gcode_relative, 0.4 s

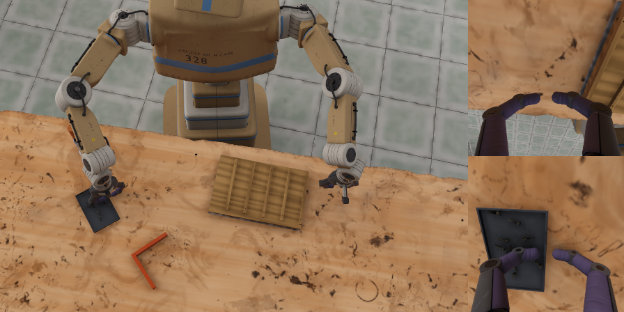R 496 -379 0, 4 -5 -100, -47 88 -6, 18, tips 0 -18 130, 0 17 131. L 510 382 63, -7 0 -100, -3 -100 0, 17, tips 0 17 130, 0 -16 130. Base. Camera 1046 -23 1742, -36 4 -93, 5 100 2

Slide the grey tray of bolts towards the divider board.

T1 G91 G1 X-0.4 Y1.7 Z0.4 A0.0 B-0.1 C-0.4 S19.2
T1 M100 (thumb) 0.0 0.4 0.9
